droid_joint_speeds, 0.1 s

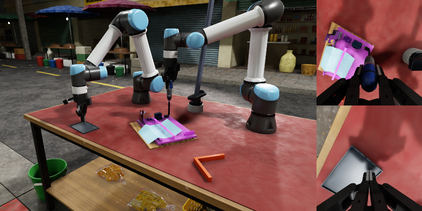R joints -13 20 118 138 90 41, 585 -407 35, 0 0 -100, -81 -58 0, 0. L joints 53 2 108 111 90 -39, 249 -49 214, 1 -1 -100, -100 3 -1, 29. Camera 1262 600 482, -77 -55 -31, -58 81 0

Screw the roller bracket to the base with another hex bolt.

[0.00, 0.01, -0.01, 0.00, 0.00, 0.00, 1.00, 0.00, 0.00, 0.00, 0.00, 0.00, 0.00, 1.00]
